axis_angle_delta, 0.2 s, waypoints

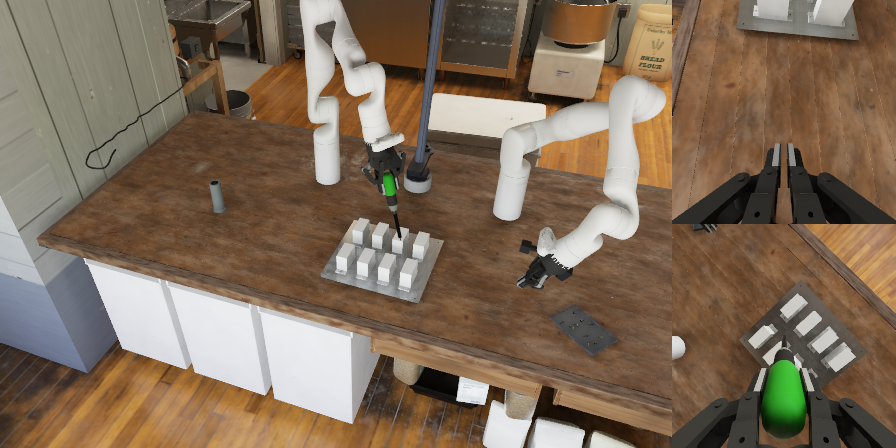R 420 8 284, 4 24 -97, 72 -68 -14, 34. L 486 424 99, -9 -50 -86, -100 1 9, 6. Camera 1689 368 1190, -72 -30 -62, -36 93 -3

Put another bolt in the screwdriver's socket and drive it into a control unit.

right position: 0.7 -2.6 0.0; rotation: -0.35 -0.15 0.93 14.1; gripper: 2.5
left position: 1.7 4.6 -0.4; rotation: 0.91 0.05 0.41 9.8; gripper: 0.5
